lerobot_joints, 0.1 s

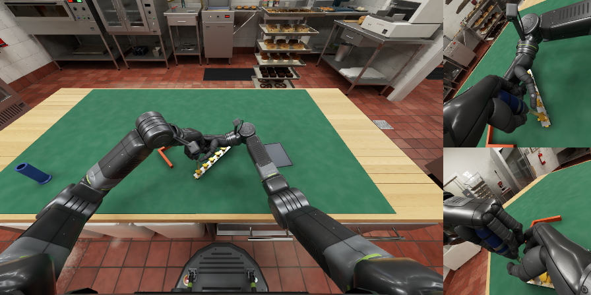R joints 44 -3 -19 60 85 -85 -2, 463 98 118, -73 61 -32, 64 77 0, 21, tips 15 22 124, 15 72 125, 7 44 74, -10 40 66, -21 39 59. L joints 49 33 -43 119 44 -89 28, 459 100 143, 0 0 -100, -87 50 0, 25, tips 15 -24 124, 24 -64 126, 6 -64 125, -10 -43 56, -22 -42 51. Torso joints 263. Base. Head 0 46. Camera 106 1 589, 65 0 -76, 0 -100 0
{"right_j1.pos": 43.6, "right_j2.pos": -3.2, "right_j3.pos": -19.5, "right_j4.pos": 59.5, "right_j5.pos": 84.7, "right_j6.pos": -85.5, "right_j7.pos": -1.6, "right_grip.pos": 22, "right_thumb_x.pos": 15.0, "right_thumb_y.pos": 21.8, "right_thumb_z.pos": 124.1, "right_index_x.pos": 15.4, "right_index_y.pos": 72.5, "right_index_z.pos": 125.3, "right_middle_x.pos": 6.6, "right_middle_y.pos": 43.6, "right_middle_z.pos": 74.3, "right_ring_x.pos": -9.7, "right_ring_y.pos": 40.3, "right_ring_z.pos": 65.9, "right_little_x.pos": -20.7, "right_little_y.pos": 38.9, "right_little_z.pos": 59.4, "left_j1.pos": 48.5, "left_j2.pos": 33.3, "left_j3.pos": -42.6, "left_j4.pos": 119.5, "left_j5.pos": 43.9, "left_j6.pos": -88.5, "left_j7.pos": 27.7, "left_grip.pos": 26, "left_thumb_x.pos": 15.0, "left_thumb_y.pos": -24.5, "left_thumb_z.pos": 124.3, "left_index_x.pos": 23.7, "left_index_y.pos": -64.1, "left_index_z.pos": 125.6, "left_middle_x.pos": 5.9, "left_middle_y.pos": -64.3, "left_middle_z.pos": 125.1, "left_ring_x.pos": -10.2, "left_ring_y.pos": -42.6, "left_ring_z.pos": 55.9, "left_little_x.pos": -21.7, "left_little_y.pos": -41.8, "left_little_z.pos": 50.8, "t1.pos": 263.0, "forward.pos": 0.0, "left.pos": 0.0, "turn_left.pos": 0.0, "pan.pos": 0.0, "tilt.pos": 45.7}

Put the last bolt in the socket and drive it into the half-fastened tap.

{"right_j1.pos": 43.3, "right_j2.pos": -3.4, "right_j3.pos": -19.6, "right_j4.pos": 60.2, "right_j5.pos": 84.6, "right_j6.pos": -85.3, "right_j7.pos": -1.2, "right_grip.pos": 25, "right_thumb_x.pos": 15.0, "right_thumb_y.pos": 20.1, "right_thumb_z.pos": 124.3, "right_index_x.pos": 15.1, "right_index_y.pos": 74.1, "right_index_z.pos": 125.5, "right_middle_x.pos": 6.6, "right_middle_y.pos": 43.6, "right_middle_z.pos": 74.6, "right_ring_x.pos": -9.7, "right_ring_y.pos": 40.4, "right_ring_z.pos": 66.4, "right_little_x.pos": -21.1, "right_little_y.pos": 39.1, "right_little_z.pos": 59.2, "left_j1.pos": 48.6, "left_j2.pos": 33.2, "left_j3.pos": -42.5, "left_j4.pos": 119.5, "left_j5.pos": 44.0, "left_j6.pos": -88.7, "left_j7.pos": 27.7, "left_grip.pos": 10, "left_thumb_x.pos": 18.1, "left_thumb_y.pos": -57.1, "left_thumb_z.pos": 112.3, "left_index_x.pos": 21.0, "left_index_y.pos": -47.0, "left_index_z.pos": 119.6, "left_middle_x.pos": 5.5, "left_middle_y.pos": -49.5, "left_middle_z.pos": 118.9, "left_ring_x.pos": -10.6, "left_ring_y.pos": -42.1, "left_ring_z.pos": 56.3, "left_little_x.pos": -21.2, "left_little_y.pos": -41.5, "left_little_z.pos": 51.1, "t1.pos": 263.1, "forward.pos": 0.0, "left.pos": 0.0, "turn_left.pos": 0.0, "pan.pos": 0.0, "tilt.pos": 45.7}
